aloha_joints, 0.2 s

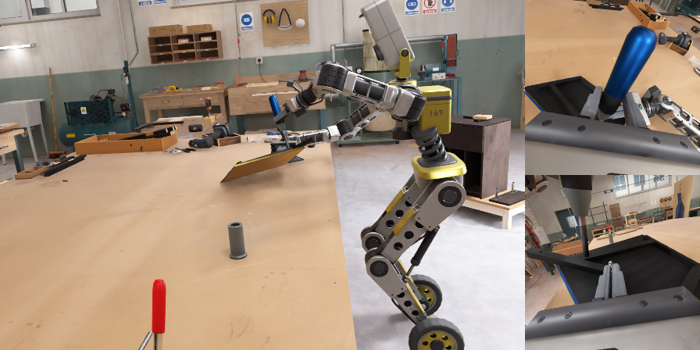R joints 46 30 -51 71 -37 56 -93, 532 -31 106, 10 99 2, 100 -10 1, 2. L joints 115 24 -106 112 -130 56 82, 521 -23 249, 77 -35 -53, -43 -90 -3, 38. Torso joints 307. Base. Camera 317 1846 521, 15 -95 -26, -99 -13 -8
[2.015, 0.423, -1.843, 1.958, -2.268, 0.985, 1.431, 0.34, 0.800, 0.527, -0.887, 1.234, -0.641, 0.985, -1.622, 0.02, 0.307, 0.000, 0.000, 0.000]

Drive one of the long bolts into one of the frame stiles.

[2.010, 0.433, -1.830, 1.956, -2.275, 0.978, 1.455, 0.00, 0.799, 0.522, -0.902, 1.231, -0.652, 0.987, -1.618, 0.04, 0.307, 0.000, 0.000, 0.000]
